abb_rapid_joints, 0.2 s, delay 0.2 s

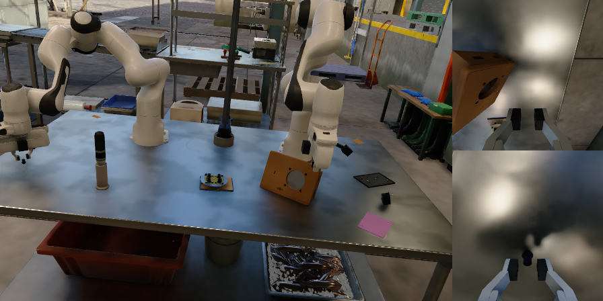R joints -110 57 58 121 -71 49 -46, 412 -773 791, 0 0 -100, -64 77 0, 24. L joints 15 5 -11 136 1 39 -87, 559 329 949, -1 0 -100, 100 0 -1, 17. Camera 1668 50 1460, -91 -2 -40, -6 99 9
T_ROB_R: MoveAbsJ [-110.1,56.9,58.3,121.1,-71.3,48.6,-45.5], vmax, fine, tool0;
T_ROB_R: g_MoveTo 23.9;
T_ROB_L: MoveAbsJ [14.8,4.6,-11.2,136.4,1.1,39.3,-87.3], vmax, fine, tool0;
T_ROB_L: g_MoveTo 17.0;

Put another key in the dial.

T_ROB_R: MoveAbsJ [-109.4,57.5,57.3,120.7,-71.9,48.1,-45.2], vmax, fine, tool0;
